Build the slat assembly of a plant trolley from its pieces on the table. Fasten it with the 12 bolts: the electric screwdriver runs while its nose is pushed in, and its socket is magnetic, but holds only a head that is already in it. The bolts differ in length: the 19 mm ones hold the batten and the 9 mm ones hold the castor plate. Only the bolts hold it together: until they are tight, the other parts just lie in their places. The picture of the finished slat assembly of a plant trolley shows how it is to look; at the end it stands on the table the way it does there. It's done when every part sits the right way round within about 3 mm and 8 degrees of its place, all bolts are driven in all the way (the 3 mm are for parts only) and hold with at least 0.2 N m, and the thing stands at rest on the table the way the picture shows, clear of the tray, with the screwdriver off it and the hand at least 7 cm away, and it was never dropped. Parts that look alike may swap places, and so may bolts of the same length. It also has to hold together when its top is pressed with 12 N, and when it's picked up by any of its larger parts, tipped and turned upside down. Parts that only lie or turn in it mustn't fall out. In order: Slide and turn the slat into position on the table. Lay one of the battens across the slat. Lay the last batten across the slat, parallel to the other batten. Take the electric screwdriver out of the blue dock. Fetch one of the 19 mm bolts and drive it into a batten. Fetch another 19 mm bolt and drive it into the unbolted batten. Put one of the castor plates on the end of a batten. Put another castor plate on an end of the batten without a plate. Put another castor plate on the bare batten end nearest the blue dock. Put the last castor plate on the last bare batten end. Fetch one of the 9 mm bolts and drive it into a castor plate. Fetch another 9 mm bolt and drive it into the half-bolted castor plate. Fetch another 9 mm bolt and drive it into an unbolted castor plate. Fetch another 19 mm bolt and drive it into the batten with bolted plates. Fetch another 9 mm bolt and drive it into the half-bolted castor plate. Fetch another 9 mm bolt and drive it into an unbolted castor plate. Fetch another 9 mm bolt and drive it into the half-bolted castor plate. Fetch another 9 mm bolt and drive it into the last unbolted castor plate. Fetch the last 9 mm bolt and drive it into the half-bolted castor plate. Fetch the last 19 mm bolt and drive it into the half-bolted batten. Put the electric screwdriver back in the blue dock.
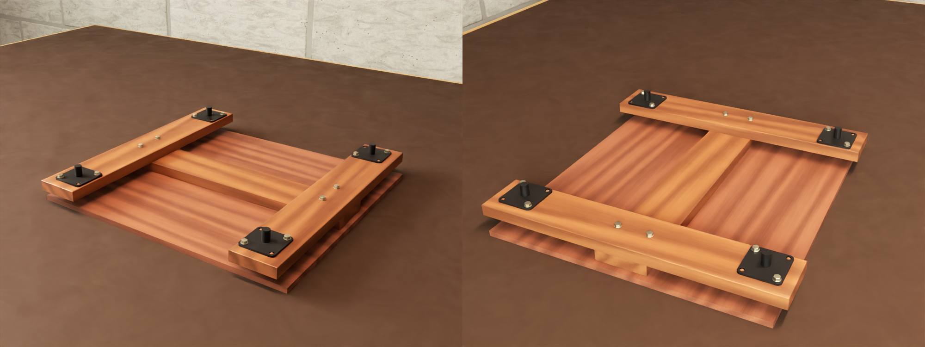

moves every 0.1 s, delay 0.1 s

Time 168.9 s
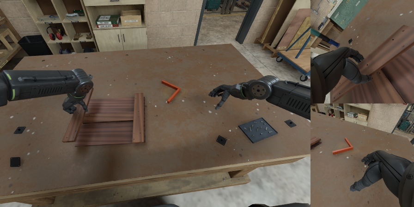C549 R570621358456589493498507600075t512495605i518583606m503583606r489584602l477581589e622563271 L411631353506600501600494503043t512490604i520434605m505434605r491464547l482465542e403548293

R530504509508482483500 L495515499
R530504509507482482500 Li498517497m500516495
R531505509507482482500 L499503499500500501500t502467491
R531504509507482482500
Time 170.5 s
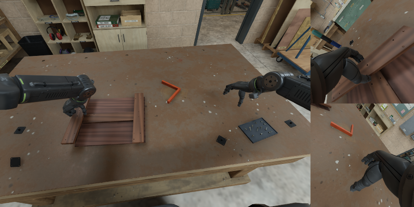C549 R593625365499600500456499590075t512495605i518583606m503583606r490584602l477581589e621564273 L409636353500600500600500504043t512490604i520434605m505434605r491464547l482465542e406551295

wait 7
L502500499
L508503499
L515507500499500499500e513505508
Re499501502 L520511501
L522512502
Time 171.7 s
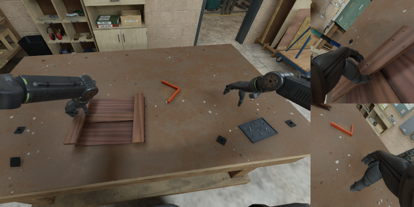C549 R593624365499600500456500590075t512495605i518583606m503583606r490584602l477581589e621563273 L412637353501600499600499504043t512490604i520434605m505434605r491464547l482465542e407551296

L517511501499499500500e519505511
L510511500
L504510499
L500508499
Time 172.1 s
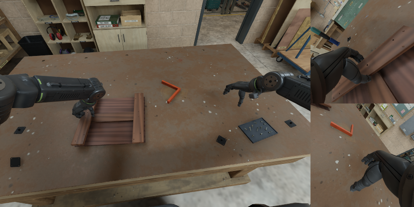C549 R593625365499600500456499590075t512495605i518583606m503583606r490584602l477581589e621564273 L417641353501600498600499505043t512490604i520434605m505434605r491464547l482465542e413553299

R499499499 L499505499
Lt504467491
hold
hold
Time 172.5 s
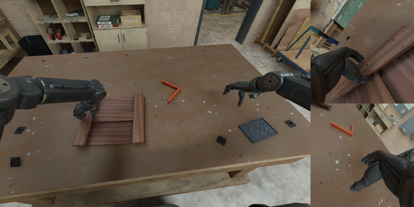C549 R593625365499600500456499590075t512495605i518583606m503583606r490584602l477581589e621564273 L417643353501600498600499505043t513490604i520434605m505434605r491464547l482465542e414555299

hold
Lt502467491
hold
L499500498
L499501498
hold
L500501499
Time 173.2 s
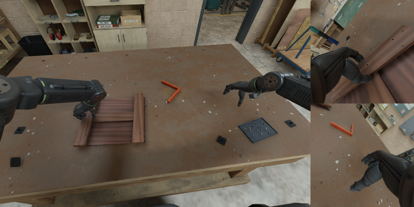C549 R593625365499600500456499590075t512495605i518583606m503583606r489584602l477581589e621564273 L417643353501600498600499505043t513490604i520434605m505434605r491464547l482465542e414555299

L500500500
L500500501
L499500500
L498501499i499516497
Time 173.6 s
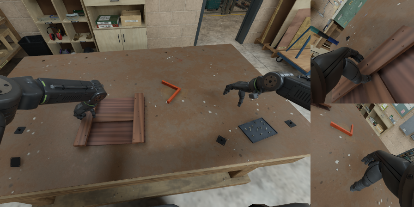C549 R593625365499600500456499590075t512495605i518583606m503583606r490584602l477581589e621564274 L417643353501600498600499505043t512490604i520434605m505434605r491464547l482465542e414555300

L498501498
L498501497
L499501497
L500501497
hold
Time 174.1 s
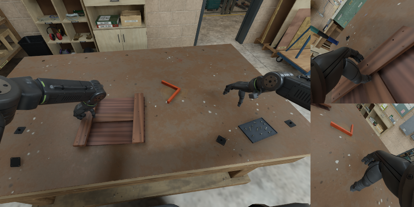C549 R593625365499600500456499590075t512495605i518583606m503583606r489584602l477581589e620564274 L417643353501600498600499505043t513490604i520434605m505434605r491464547l482465542e413555299

L501501498
L501501499t501467491
L501501500
L500501500
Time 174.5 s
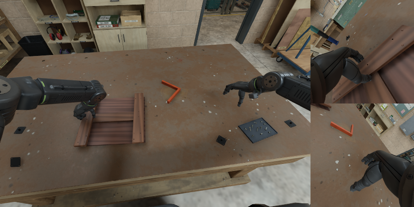C549 R593625365499600500456499590075t512495605i518583606m503583606r490584602l477581589e621564274 L417643353501600498600499505043t513490604i520434605m505434605r491464547l482465542e414555299

L499501499
hold
hold
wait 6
Le495512497
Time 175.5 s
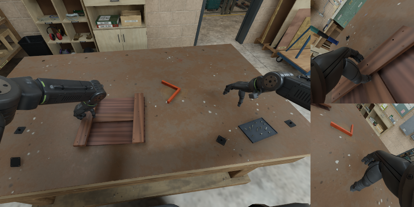C549 R593625365499600500456499590075t512495605i518583606m503583606r490584602l477581589e621564274 L417643353501600498600499505043t513490604i520434605m505434605r491464547l482465542e414555299

Lt501469492m499515495
Lt500485498i499508499m500508498
Lt500501500i500500501m500501500
Lt500501500i500499500m500499500
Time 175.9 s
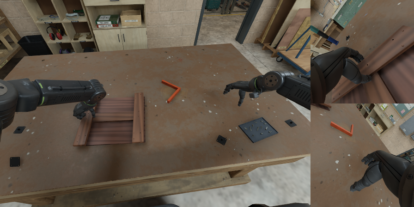C549 R593624365499600500456500590075t512495605i518583606m503583606r490584602l477581589e621563274 L417643353501600498600499505044t513491604i520434605m505434605r491464547l482465542e412557299

Lt500501500i500498500m500498500
Lt500501500i500498500m500498500
Lt500502500i500497500m500497500
Lt500506500i500495500m500494500r500501503l500500502
Li500497499m500496500l500501503
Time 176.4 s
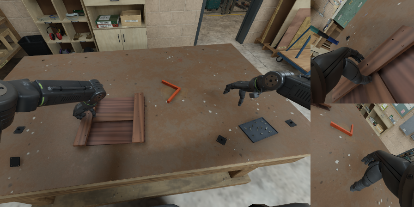C549 R593624365499600500456499590075t512495605i518583606m503583606r490584602l477581589e621563274 L417643353501600498600499505050t513492604i520430606m505430605r491464547l482465542e412557299

Lt500504500m500498500r500502506l501502505e504498502
Re499499502 Li500498500m500499501r500501505l500502505
L500499499t500506500i500494500m500495500r500501505l500501504
L500498499t500507500m500495500
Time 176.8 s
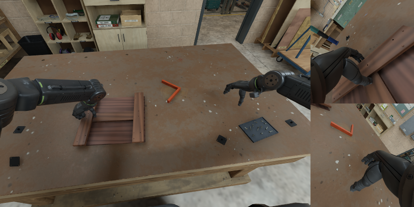C549 R593624365499600500456499590075t512495605i518583606m503583606r490584602l477581589e621563274 L417642353501600498600499505057t513496604i520426605m505426605r491466553l482467548e412556299

L500497499t500507500
L499495500t500501500l500500501
L499490499t500498500e502490501
L500484498
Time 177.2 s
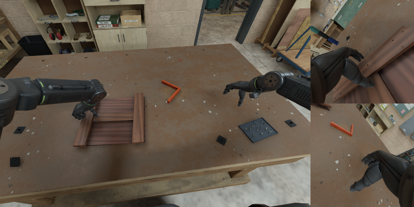C549 R593625365499600500456499590075t512495605i518583606m503583606r490584602l477581589e621563274 L417642353501600498600499505068t513503604i520422605m505422605r491466555l482467550e413556299

L501478492e497478498
L501473483e493469495
L501475477e492467493
L501480476
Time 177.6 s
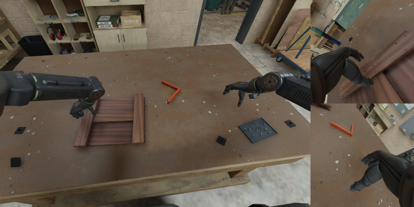C549 R593626365499600500456500590075t512495605i518583606m503583606r490584602l477581589e621564273 L417637351501600499600499505066t513500604i520422605m505422605r491466555l482467550e412550298

L501487481
hold
hold
hold
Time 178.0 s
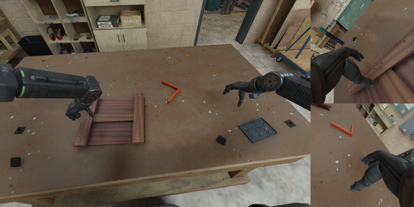C549 R593625365499600500456499590075t512495605i518583606m503583606r489584602l477581589e621564274 L418632346501600499600499505066t513500604i520422605m505422605r491466555l482467550e409543296

hold
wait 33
B500507500
B500521500
B500537500
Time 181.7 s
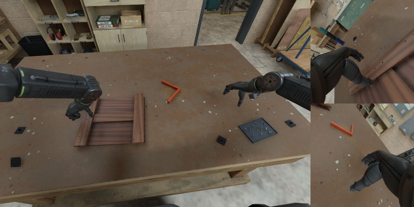C549 R593625365499600500456499590075t512495605i518583606m503583606r489584602l477581589e620563274 L418632345500600498600500505066t513500604i520422605m505422605r491466555l482467550e408543296

B500548500
B499553500
B499550500
B500541500
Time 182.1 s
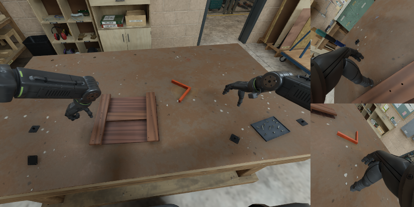C549 R593625365500600500456500590075t512495605i518583606m503583606r490584602l477581589e621563274 L417632345501600498600499505066t513500604i520422605m505422605r491466555l482467550e409543296

B500526500
B500511500
hold
hold
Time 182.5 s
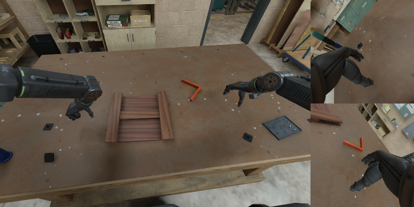C549 R594625365500600500456500590075t512495605i518583606m503583606r490584602l477581589e623564274 L419632345501600498600499505066t513500604i520422605m505422605r491466555l482467550e411543296

hold
hold
hold
hold
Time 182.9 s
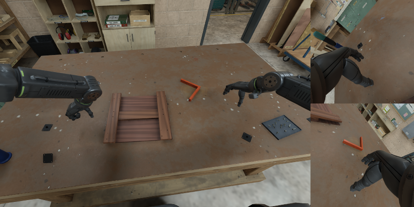C549 R593625365499600500456499590075t512495605i518583606m503583606r489584602l477581589e620563274 L418632345501600498600499505066t513500604i520422605m505422605r491466555l482467550e409543296

hold
hold
hold
hold
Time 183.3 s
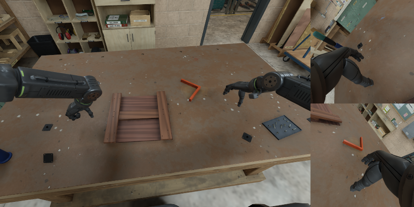C549 R593625365499600500456499590075t512495605i518583606m503583606r489584602l477581589e620564274 L418632345501600498600499505066t513500604i520422605m505422605r491466555l482467550e409543296

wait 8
Lt500501500i500498500m500499500r500500501
Lt500504500i499495500m499496500r500501510l500501503
Lt500507500i498492500m499493501r499492532l501501519
Lt500509499i498492499m498491500r498468545l498482538
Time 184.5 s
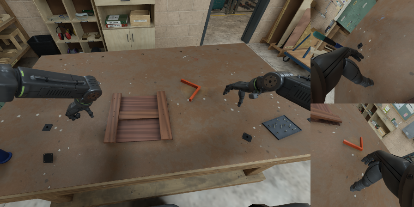C549 R593625365499600500456499590075t512495605i518583606m503583606r490584602l477581589e621564274 L418632345501600498600499505068t513502604i520420605m505421605r491467557l482467550e409543296

Li498494499m499492500r498446536l493453535
Li499498499r499456518l493449520
Ll496461500
Lr500488498l500482494
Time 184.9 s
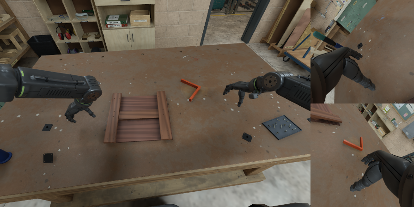C549 R593625365499600500456499590075t512495605i518583606m503583606r490584602l477581589e621564274 L418632345501600498600499505080t513510603i517413605m504411605r489422604l477430592e409543296

Ll500492496
Lr500494499
hold
hold
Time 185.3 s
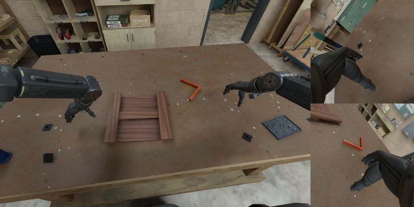C549 R593625365499600500456499590075t512495605i518583606m503583606r490584602l477581589e621564274 L418632345501600498600499505080t513510603i517415605m504411605r489411602l476413586e409543296

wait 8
L499497499
L500490499e503490500
L500478499e505480499
L500462498
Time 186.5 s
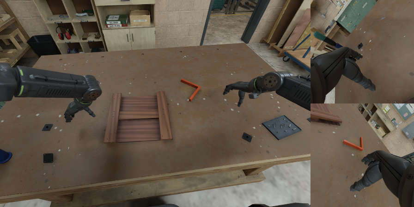C549 R593625365499600500456500590075t512495605i518583606m503583606r489584602l477581589e621564274 L418631345501600498600499505080t513510603i517415605m504411605r489410602l476412586e409542296

L499449498e501462490
L499439499e504455487
L498434498501500499500e505450483
L492433495504501497500
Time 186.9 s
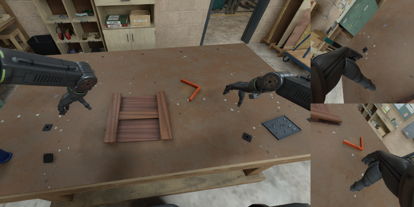C549 R593625365499600500456499590075t512495605i518583606m503583606r489584602l477581589e621564274 L418615345501600499600499505080t513510603i517415605m504411605r489410602l476412586e409531293

L485437490509503495500
L476449483514505493500e463469450
L470462478518506491500
L468472475519506489500
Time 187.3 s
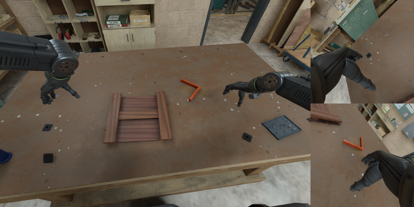C549 R593625365499600500456499590075t512495605i518583606m503583606r490584602l477581589e620564274 L413597343506599509600493501080t513510603i517415605m504411605r489410602l476412586e404517282

L468476475520506488500e442515431
L469479476521507488500e440535428
L469480477521507489500e442554426
L469481478521507489500e450567427
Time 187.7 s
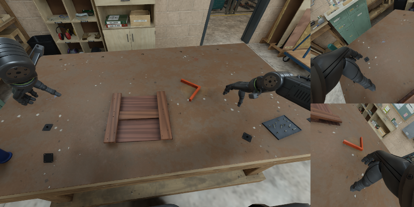C549 R593625365499600500456499590075t512495605i518583606m503583606r490584602l477581589e621564274 L404589337520593529598482491080t513510603i517415605m504410605r489410602l476412586e386518261

L468482477521506489500
L466481476522506489500
L463482474522506490500
L458482472523507492500e498580432
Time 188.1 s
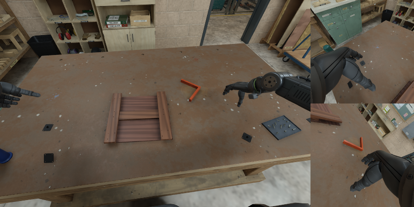C549 R594626365499600500456500590075t512495605i518583606m503583606r489584602l477581589e621564274 L395583331534581547594473478080t513510603i517415605m504410605r489410602l476412586e372540238

L452483468522507494500
L445485464522507498500
L441486460522507500500
L440488459522507501500
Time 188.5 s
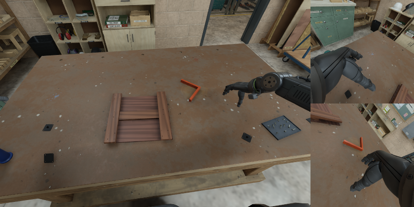C549 R594626365499600500456500590075t512495605i518583606m503583606r489584602l477581589e621564274 L381577322544565562589474464080t513510603i517415605m504410605r489410602l476412586e372565218

L440489459522506501500
L442493461523505500500
L445497464524504499500e525538478
L449503466525503498500
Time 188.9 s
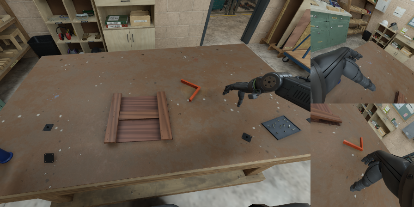C549 R593626365499600500456499590075t512495605i518583606m503583606r489584602l477581589e621564275 L363573311549549572586484452080t513510603i517415605m504410605r489410602l476412586e380580204

L452507469525502497500
L455510470525502497500
L457511471525502496500e515529506
L458514471525502496500e511524509
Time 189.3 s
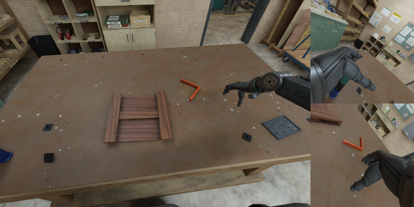C549 R593625366500600500456499590075t512495605i518583606m503583606r489584602l477581589e621564275 L348574302553527580584494446080t513510603i517415605m504410605r489410602l476412586e387591201

L459518472524502496500e507518511
L464531476521501497500e505515511
L471544481517500498500e504511511
L482557489e505512511
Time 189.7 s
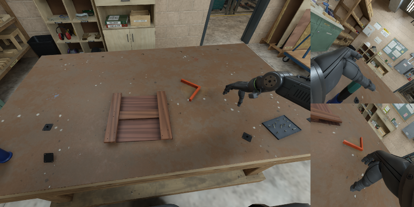C549 R593625366500600500456499590075t512495605i518583606m503583606r489584602l477581589e621564275 L335579295556504583583504444080t513510603i517415605m504410605r489410602l476412586e390598204

L491564494506499499500
L497564498
L501558499
L502546499
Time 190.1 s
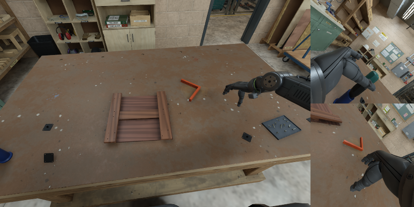C549 R594625365500600500456500590075t512495605i518583606m503583606r489584602l477581589e621564275 L331599293556496583583507445080t513510603i517415605m504410605r489410602l476412586e392603208

L502533499
L501520499
hold
hold
